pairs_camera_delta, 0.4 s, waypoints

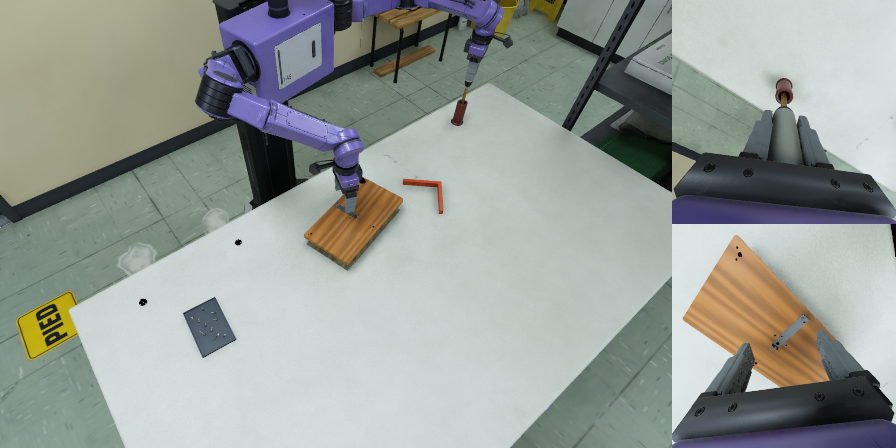R 26 -80 1266, -1 61 79, -30 -76 58, 84. L 486 -541 1513, 0 61 79, -46 70 -54, 32. Base. Camera 1088, 0 -61 -79

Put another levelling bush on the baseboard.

R: position x=-16 y=+14 z=-16 rotation rx=-0.2 ry=+23.0 rz=+30.1 grip=-10 | L: position x=+0 y=-32 z=-42 rotation rx=+0.1 ry=+0.0 rz=+0.1 grip=-32 | base forward=+0 left=+0 turn_left=-0.1
